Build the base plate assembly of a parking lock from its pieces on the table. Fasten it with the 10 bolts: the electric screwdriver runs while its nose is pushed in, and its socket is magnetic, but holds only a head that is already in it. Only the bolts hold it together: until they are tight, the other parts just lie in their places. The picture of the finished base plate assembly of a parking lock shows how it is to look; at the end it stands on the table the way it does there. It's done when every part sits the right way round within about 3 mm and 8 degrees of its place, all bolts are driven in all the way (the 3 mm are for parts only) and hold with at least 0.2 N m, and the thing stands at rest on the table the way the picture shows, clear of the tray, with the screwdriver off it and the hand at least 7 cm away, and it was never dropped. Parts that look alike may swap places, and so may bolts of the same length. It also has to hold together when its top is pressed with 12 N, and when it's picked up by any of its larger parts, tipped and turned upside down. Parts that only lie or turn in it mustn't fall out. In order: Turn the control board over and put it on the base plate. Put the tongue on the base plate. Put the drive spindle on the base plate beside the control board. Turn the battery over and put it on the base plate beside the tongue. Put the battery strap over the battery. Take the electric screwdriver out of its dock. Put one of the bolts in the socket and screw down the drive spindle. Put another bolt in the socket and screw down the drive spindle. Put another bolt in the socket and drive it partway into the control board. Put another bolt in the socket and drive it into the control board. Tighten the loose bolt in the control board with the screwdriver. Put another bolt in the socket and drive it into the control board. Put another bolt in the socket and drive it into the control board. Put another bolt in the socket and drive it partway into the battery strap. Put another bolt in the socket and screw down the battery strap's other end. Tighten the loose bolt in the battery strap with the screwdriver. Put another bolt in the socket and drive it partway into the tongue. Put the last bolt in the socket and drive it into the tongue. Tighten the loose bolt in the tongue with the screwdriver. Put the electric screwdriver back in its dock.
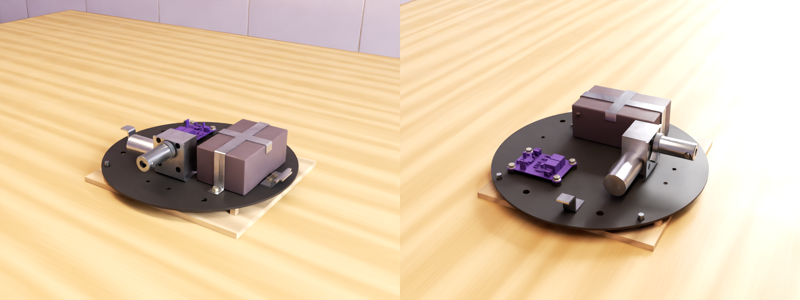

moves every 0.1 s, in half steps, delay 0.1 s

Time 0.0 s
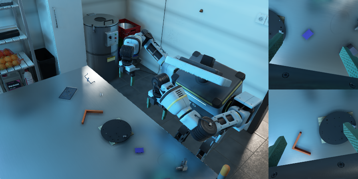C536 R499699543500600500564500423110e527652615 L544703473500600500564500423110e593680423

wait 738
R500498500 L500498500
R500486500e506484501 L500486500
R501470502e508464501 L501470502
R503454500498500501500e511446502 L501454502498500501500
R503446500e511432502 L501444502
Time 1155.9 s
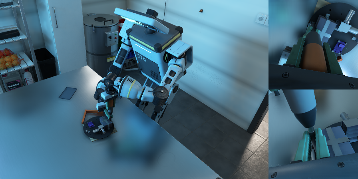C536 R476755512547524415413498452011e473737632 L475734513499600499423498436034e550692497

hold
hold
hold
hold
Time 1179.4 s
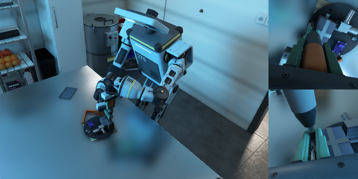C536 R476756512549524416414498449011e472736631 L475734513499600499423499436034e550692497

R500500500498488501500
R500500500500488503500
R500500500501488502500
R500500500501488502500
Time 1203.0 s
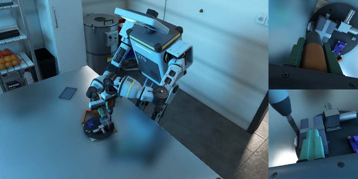C536 R463758514549534419415499448000e468733629 L475734514499600498423498436034e550692498

hold
hold
hold
hold
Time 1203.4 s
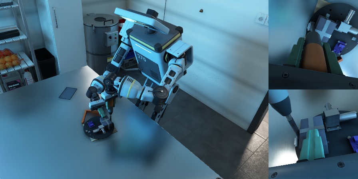C536 R463758514549534419415499448000e468733629 L475734514499600498423498436034e550692498

hold
hold
hold
hold
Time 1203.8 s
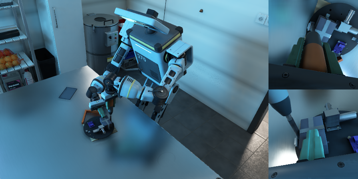C536 R463758514549534419415499448000e468733629 L475734514499600498423498436034e550692498

hold
hold
hold
hold
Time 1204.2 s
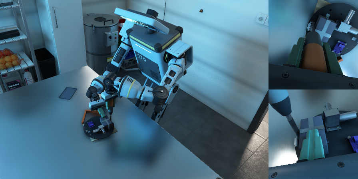C536 R463758514549534419415499448000e468733629 L475734514499600498423498436034e550692498

hold
hold
hold
hold
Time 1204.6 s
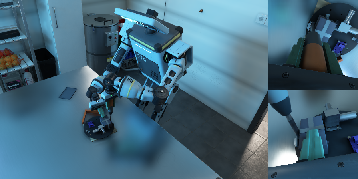C536 R463758514549534419415499448000e468733629 L475734514499600498423498436034e550692498

hold
hold
hold
hold
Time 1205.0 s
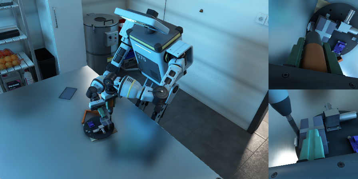C536 R463758514549534419415499448000e468733629 L475734514499600498423498436034e550692498

hold
hold
hold
hold
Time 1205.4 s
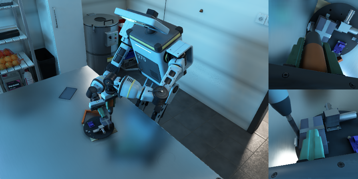C536 R463758514549534419415499448000e468733629 L475734514499600498423498436034e550692498

L499498498
L497498500
L496498501498500497500
hold
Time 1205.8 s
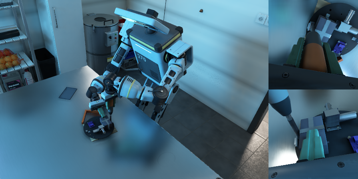C536 R463758514549534419415499448000e468733629 L475734514500600498423498436034e549692498

L497498500
hold
L499498498499500498500
hold
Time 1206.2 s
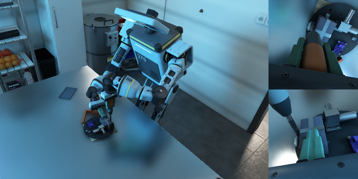C536 R463758514549534419415499448000e468733629 L475734514501600497423499436034e548692498

L499498498
hold
hold
hold
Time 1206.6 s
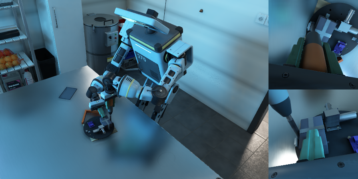C536 R463758514549534419415499448000e468733629 L475734514501600497423499436034e548692498

hold
hold
hold
hold
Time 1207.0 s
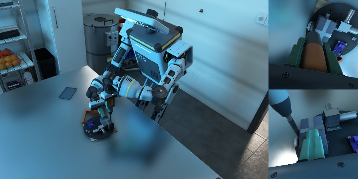C536 R463758514549534419415499448000e468733629 L475734514501600497423499436034e548692498

hold
hold
hold
hold
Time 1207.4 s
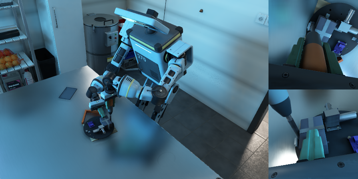C536 R463758514549534419415499448000e468733629 L475734514501600497423499436034e548692498

L497498500499500498500
L497498502498500497500
hold
L497498500499500498500
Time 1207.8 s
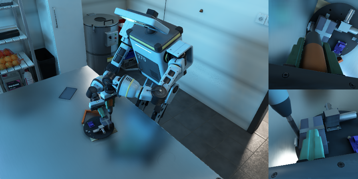C536 R463758514549534419415499448000e468733629 L475734514501600496423499436034e547692499

hold
hold
hold
hold
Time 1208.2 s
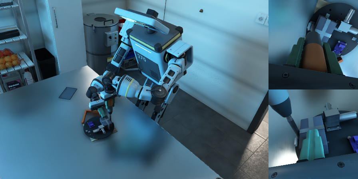C536 R463758514549534419415499448000e468733629 L474734514502600496423499436034e547692499

hold
hold
hold
hold
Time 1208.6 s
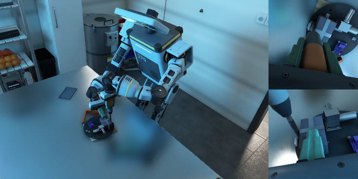C536 R463758514549534419415499448000e468733629 L474734514502600496423499436034e547692499

hold
hold
hold
hold
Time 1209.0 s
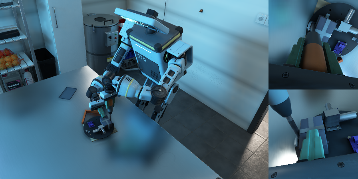C536 R463758514549534419415499448000e468733629 L474734514502600496423499436034e547692499

hold
L499498498
L500498497500500500500
L502498496501500502500
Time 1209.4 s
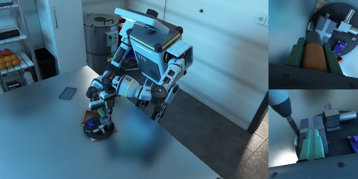C536 R463758514549534419415499448000e468733629 L474734514502600496423499436034e547692499

L501498494503500500500
L501498494503500500500
L501498494503500500500
L502498496
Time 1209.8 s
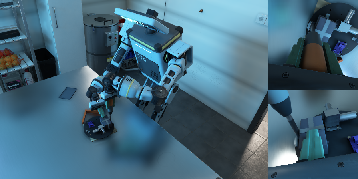C536 R463758514549534419415499448000e468733629 L475734514501600497423499436034e548692498

hold
L500498497500500500500
hold
hold
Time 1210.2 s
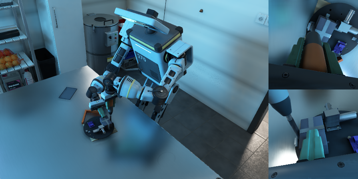C536 R463758515549534419415499448000e468733629 L475734514500600498423499436034e549692498

hold
hold
hold
hold
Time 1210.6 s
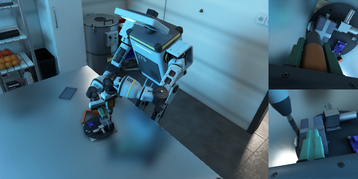C536 R463758515549534419415499448000e468733629 L475734513500600498423499436034e549692498

hold
hold
hold
hold
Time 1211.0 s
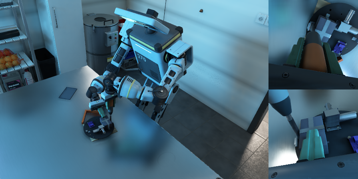C536 R463758515549534419415499448000e468733629 L475734513500600498423499436034e549692498

hold
hold
L499498496502500499500
L501498494503500500500
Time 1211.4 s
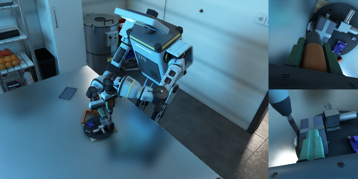C536 R463758515549534419415499448000e468733629 L475734513500600498423499436034e549692498

hold
L499498496501500502500
hold
hold
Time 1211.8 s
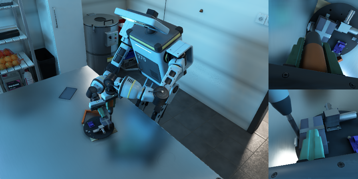C536 R463758515549534419415499448000e468733629 L475734513499600500423499436034e550693497

hold
L499498498500500500500
hold
hold
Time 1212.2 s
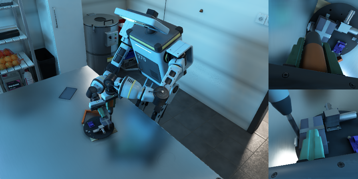C536 R463758515549534419415499448000e468733629 L475734513499600500423499436034e550693497

hold
hold
hold
hold
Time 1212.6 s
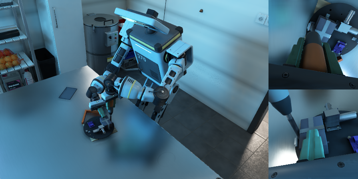C536 R463758515549534419415499448000e468733629 L476734513499600500423499436034e550693497

hold
hold
hold
hold
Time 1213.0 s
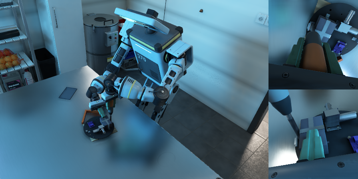C536 R463758515549534419415499448000e468733629 L476734513499600500423499436034e550693497

hold
L499498496503500500500
L501498494
L501498494503500500500
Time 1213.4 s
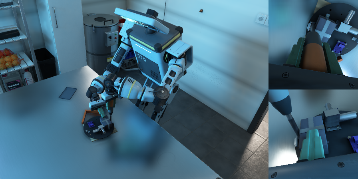C536 R463758515549534419415499448000e468733629 L476734513499600501423499436034e551693497

hold
hold
hold
hold
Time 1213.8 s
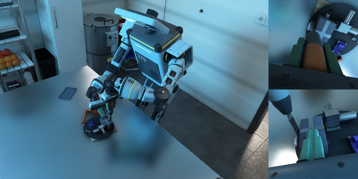C536 R463758515549534419415499448000e468733629 L476734512498600502423500436034e551693497

hold
hold
hold
hold
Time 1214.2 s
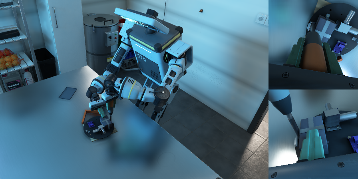C536 R463758515549534419415499448000e468733629 L476734512498600502423500436034e551693497

hold
hold
hold
hold
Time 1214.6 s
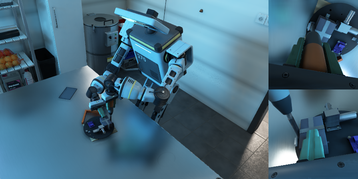C536 R463758515549534419415499448000e468733629 L476734512498600502423500436034e551693497

hold
hold
L499498498
L498498501
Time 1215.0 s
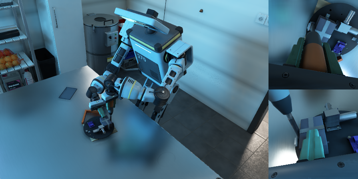C536 R463758515549534419415499448000e468733629 L476734512498600502423500436034e551693497

L498498501497500500500
L498498501
L498498501499500498500
R502536506 L497498502498500497500
